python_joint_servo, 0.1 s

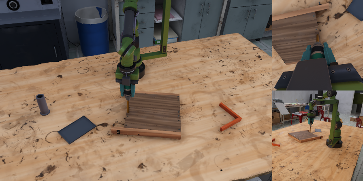R joints 9 14 -11 108 -16 69 -16, 358 -119 156, 0 0 -100, -40 -91 0, 35. Camera 1163 -335 857, -74 23 -64, 30 95 0
arm.servo_j([0.160, 0.238, -0.184, 1.882, -0.284, 1.208, -0.279])
arm.gripper.move(0.035)

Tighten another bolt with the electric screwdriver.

arm.servo_j([0.160, 0.242, -0.184, 1.892, -0.277, 1.188, -0.273])
arm.gripper.move(0.001)
